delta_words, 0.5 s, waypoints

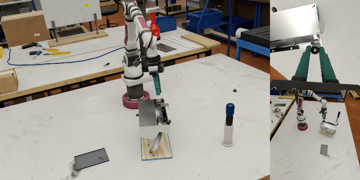R 54 590 1142, 9 99 -6, 26 3 97, 21. Camera 818, -4 45 89, 99 10 0

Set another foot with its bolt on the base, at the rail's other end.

R right 19 down 17 away 14 tipaway 2 tipright 1 close 21
